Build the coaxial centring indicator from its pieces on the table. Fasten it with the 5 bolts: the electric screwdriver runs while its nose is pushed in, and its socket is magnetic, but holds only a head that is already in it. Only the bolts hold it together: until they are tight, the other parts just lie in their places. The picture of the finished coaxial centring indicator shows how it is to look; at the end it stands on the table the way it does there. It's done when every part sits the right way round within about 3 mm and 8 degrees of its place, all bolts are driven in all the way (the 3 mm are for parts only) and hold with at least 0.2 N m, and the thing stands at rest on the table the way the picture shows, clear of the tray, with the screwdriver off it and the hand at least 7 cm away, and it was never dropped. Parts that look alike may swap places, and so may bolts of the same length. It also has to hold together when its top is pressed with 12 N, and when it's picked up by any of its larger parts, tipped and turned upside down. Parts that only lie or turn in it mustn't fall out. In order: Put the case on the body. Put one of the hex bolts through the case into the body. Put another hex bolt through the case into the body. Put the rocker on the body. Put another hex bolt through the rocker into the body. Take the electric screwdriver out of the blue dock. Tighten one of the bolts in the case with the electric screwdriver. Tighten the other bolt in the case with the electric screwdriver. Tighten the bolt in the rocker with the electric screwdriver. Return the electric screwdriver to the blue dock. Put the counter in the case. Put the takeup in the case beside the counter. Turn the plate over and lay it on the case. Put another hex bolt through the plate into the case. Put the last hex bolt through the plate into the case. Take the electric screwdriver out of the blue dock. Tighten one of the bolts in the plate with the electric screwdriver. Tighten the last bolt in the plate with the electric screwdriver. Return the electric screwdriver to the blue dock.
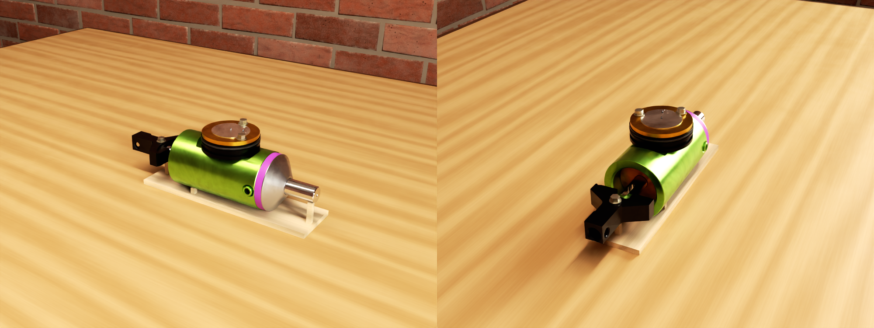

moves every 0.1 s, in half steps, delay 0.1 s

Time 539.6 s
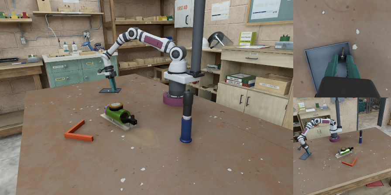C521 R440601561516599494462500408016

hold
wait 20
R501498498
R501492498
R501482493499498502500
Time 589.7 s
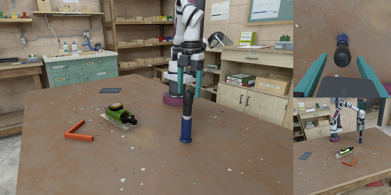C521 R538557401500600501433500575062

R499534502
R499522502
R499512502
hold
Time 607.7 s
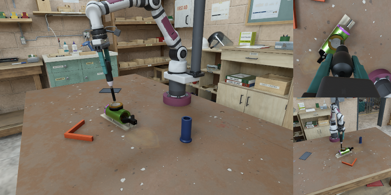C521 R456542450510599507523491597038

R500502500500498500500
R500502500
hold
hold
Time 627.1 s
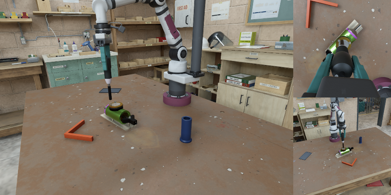C521 R457537446500600500515500599038

R507500495499500504500
R514502495498500509500
R519504492499500512500
R520504490498500509500
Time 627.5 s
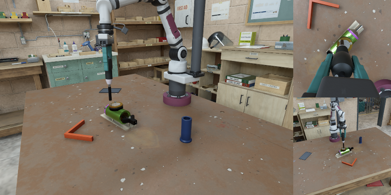C521 R459538445495600499515502599038

R515506491498500506500
R509508495499500504500
R504508498
R500506500
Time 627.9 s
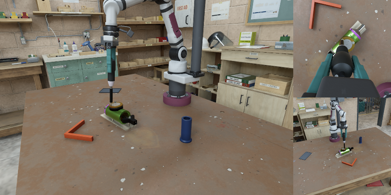C521 R462540443490599498514504599038

R500504500
hold
R500500500
hold
hold
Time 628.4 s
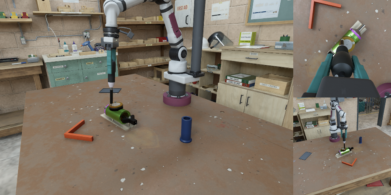C521 R462541443490599498514503599038

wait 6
R500498500499500502500
hold
R499498502
hold
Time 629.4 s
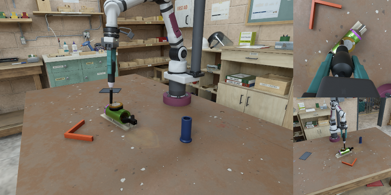C521 R461541443489599497514504599038

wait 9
R500496500
hold
hold
hold
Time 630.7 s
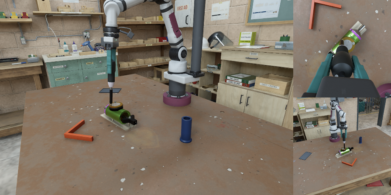C521 R461541443489599497514504599038

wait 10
R499500502
hold
R500502500
R500504500
R500504500
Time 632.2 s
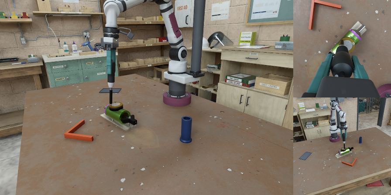C521 R461542443489599497514504599038

R500504500
R500506500
R500506500
R500506500
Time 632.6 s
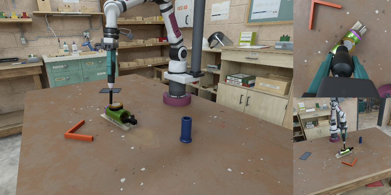C521 R461542443489599497514504599038

hold
R500506500501500498500
hold
R500506500
hold
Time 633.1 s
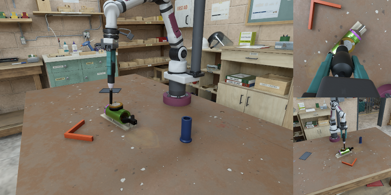C521 R461542443490599498514504599038

hold
hold
hold
hold
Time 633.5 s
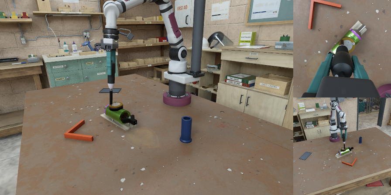C521 R461543443490599498514504599038

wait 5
R500502500
hold
R498500499
R496498499502500497500
